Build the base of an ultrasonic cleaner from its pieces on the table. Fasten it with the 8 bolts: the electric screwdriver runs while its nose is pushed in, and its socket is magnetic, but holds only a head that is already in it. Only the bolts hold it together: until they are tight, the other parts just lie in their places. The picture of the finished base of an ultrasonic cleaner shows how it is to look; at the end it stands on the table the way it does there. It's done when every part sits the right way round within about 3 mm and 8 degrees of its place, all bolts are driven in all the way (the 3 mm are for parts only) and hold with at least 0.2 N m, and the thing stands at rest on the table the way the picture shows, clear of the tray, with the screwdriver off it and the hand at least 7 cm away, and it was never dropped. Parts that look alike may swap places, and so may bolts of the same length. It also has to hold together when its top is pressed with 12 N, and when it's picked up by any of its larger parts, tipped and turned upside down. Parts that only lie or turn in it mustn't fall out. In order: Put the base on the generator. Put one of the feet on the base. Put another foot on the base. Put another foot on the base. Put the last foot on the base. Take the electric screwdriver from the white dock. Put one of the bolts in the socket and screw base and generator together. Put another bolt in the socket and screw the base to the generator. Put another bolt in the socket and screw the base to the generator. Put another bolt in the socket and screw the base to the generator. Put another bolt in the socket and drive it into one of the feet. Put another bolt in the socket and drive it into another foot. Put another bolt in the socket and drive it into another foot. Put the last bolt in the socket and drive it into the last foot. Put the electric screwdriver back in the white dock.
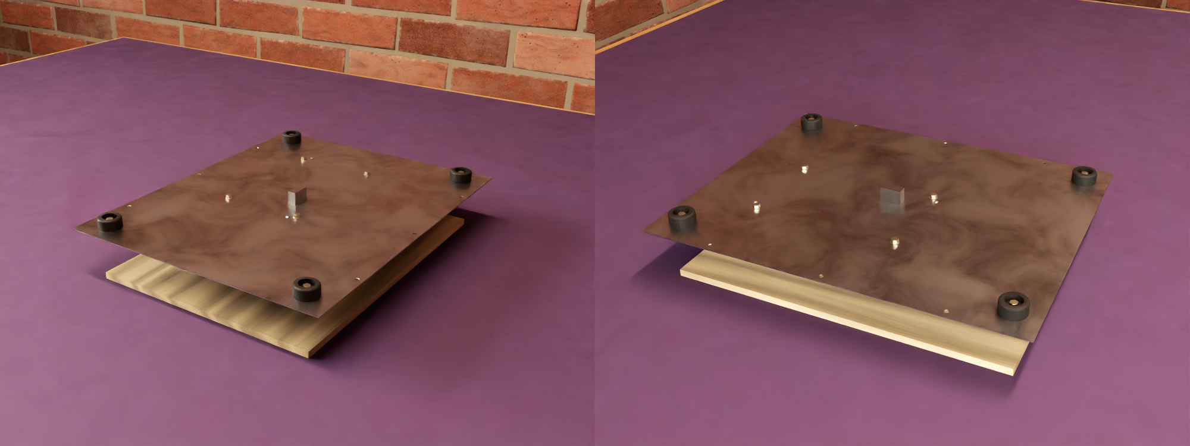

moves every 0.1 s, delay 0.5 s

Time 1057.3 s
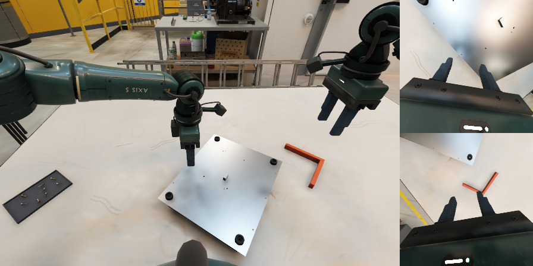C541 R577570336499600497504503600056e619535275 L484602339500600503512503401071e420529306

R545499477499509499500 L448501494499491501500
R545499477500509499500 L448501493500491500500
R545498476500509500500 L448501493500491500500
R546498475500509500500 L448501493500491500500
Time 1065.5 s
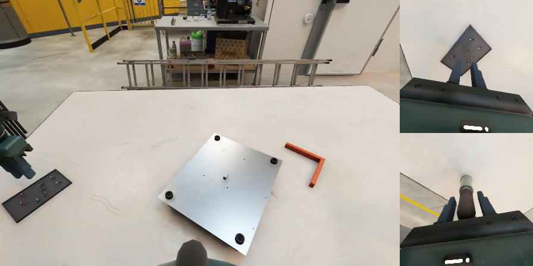C541 R666592289498600499561503579046e629541222 L378606327497600500600503506013e364536253

L495501499500470500500
L495503497500470500500
L495503497500470500500
L495503497500470500500
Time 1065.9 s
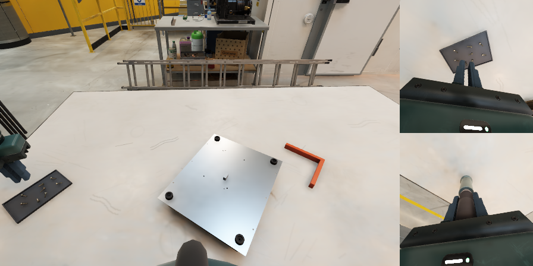C541 R666593289498600499561503579030e629542223 L375607327498600499587502549009e363536252

L495503497500470500500
R499497500 L495506497500473500500
R499493500 L496510497500479500500
R500486500 L497513498500487500500
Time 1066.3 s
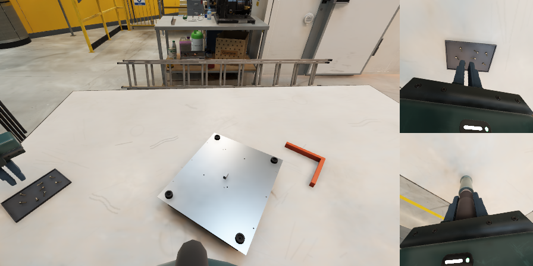C541 R666593289498600498561503579030e629542222 L372608326499600498556502583009e363536251

R500479500 L499514500500494500500
R500473501 L500510500
R500469501
R500466500
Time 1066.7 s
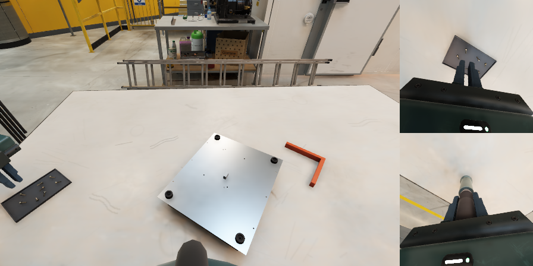C541 R666592289498600498561503579030e629542222 L369610325500600498518502598009e363537249

R500464500 L500500500
R500464500
R499464501
R500471500e501494510
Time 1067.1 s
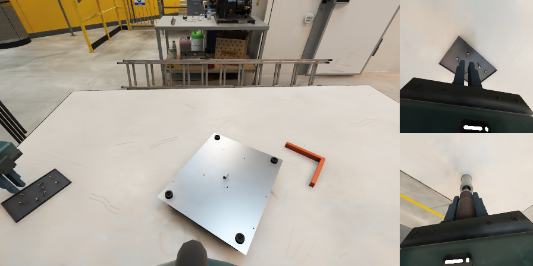C541 R666583289498600498561503579030e629541224 L368614325500600498509502600009e363538250

R500480500e500490504 Le500501500
R500490500
hold
hold
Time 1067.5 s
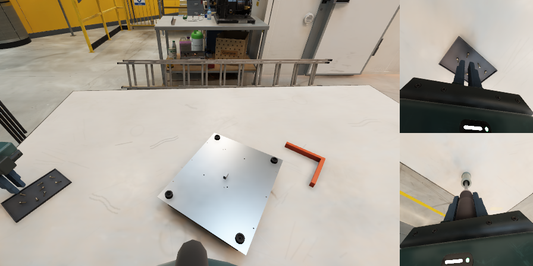C541 R666567289498600498561503579030e630540229 L368614325500600498510502600009e363538250

hold
hold
hold
hold
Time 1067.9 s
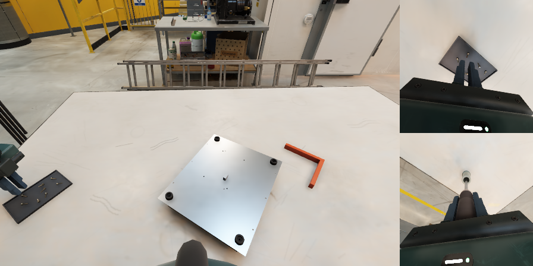C541 R666562289498600498561503579030e630539230 L368616324500600497510502600009e363540250

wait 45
L499504500500501500500
L499508500500502500500
L499513500500503500500
L498516500500504501500
L498515500
L499512500500502500500
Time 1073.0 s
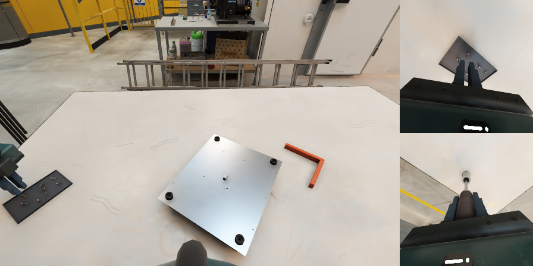C541 R666562290498600498561503579030e630539230 L368616325500600498510502599009e363540250

L500509500
L500505500
hold
L500501499
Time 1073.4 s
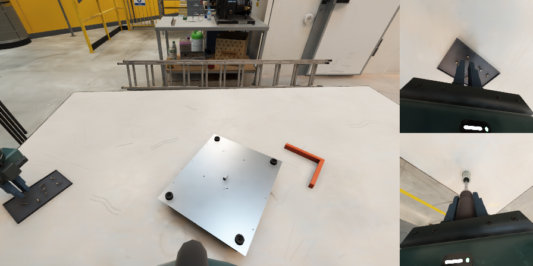C541 R666562290498600498561503579030e630539230 L368622325499600498514503599009e363541252

hold
hold
hold
hold
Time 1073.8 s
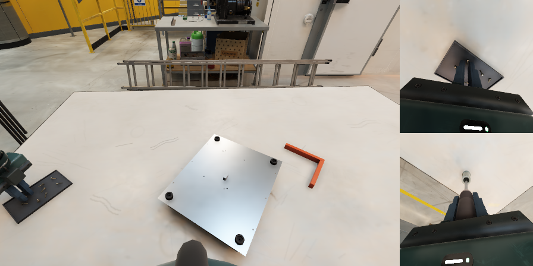C541 R666562290498600498561503579030e630539230 L368625325499600498516502599009e363541253

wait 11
L500501500500500500491
hold
hold
hold
hold
hold
hold
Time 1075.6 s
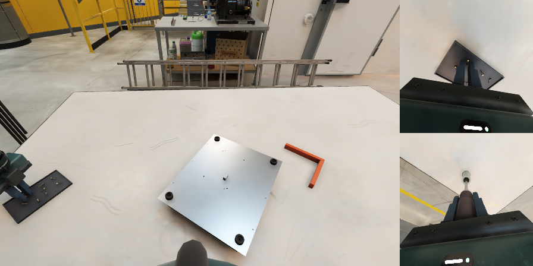C541 R666562290498600498561503579030e630539230 L368625325499600498516502599002e363541253

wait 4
L499498501
L499493501
L500485501
L501481500
L501483500
L500488500
L500493500
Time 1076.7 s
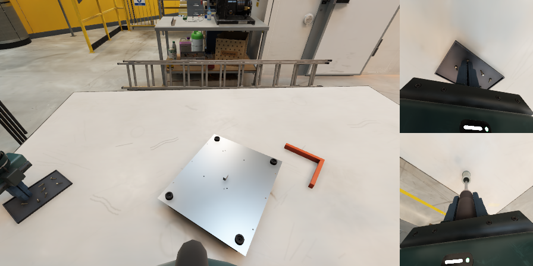C541 R666562290498600498561503579030e630539230 L368624324499600497516503599002e363541252

L500498500
hold
hold
hold
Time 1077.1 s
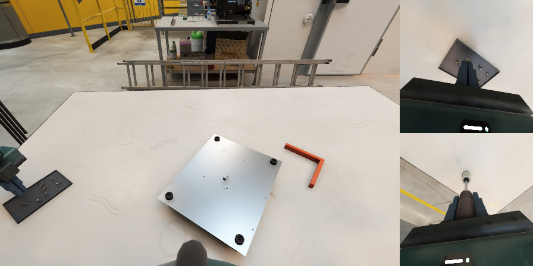C541 R666562290498600498561503579030e630539230 L368617324499600498516502599002e363540250

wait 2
R498499500 L501499500500502500500
R492499500500501500500 L505498498500507500500
R483499500500502501500 L510496496500514500500
R470500501499503502500e499496488 L515494493500522500500
R459501502499504503500e498491485 L519493491500528500500
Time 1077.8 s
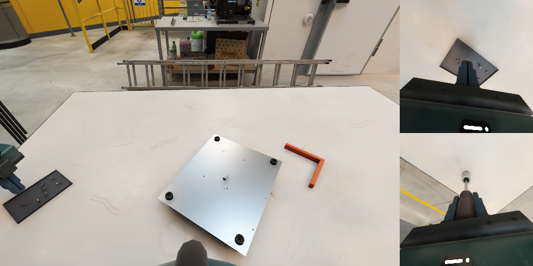C541 R666562290498600498561503579030e630539230 L368616325499600498516502599002e363540250

R452502503499505503500e497487483 L521493490500530500500
R448502502499505504500e496485485 L521494490500530499500e498504492
R446501502498505504500e496483489 L521495490500530499500
R446500502498505504500e496482492 L521496490500531500500
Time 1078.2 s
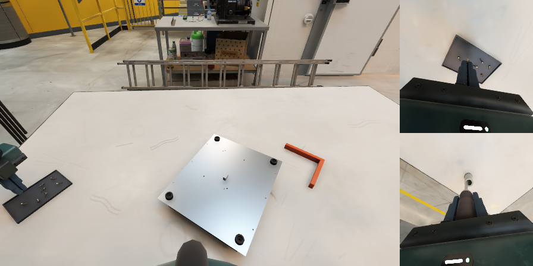C541 R659562290496600498563504577030e630539227 L373615323499600498535502593002e362540249

R446500503499506504500e495479494 L521496492500531500500
R446501503499506504500e496481497 L521498491500530500500e500499497
R445501503499505504500 L520498491502530500500
R446500503499505504500 L520497492503530500500
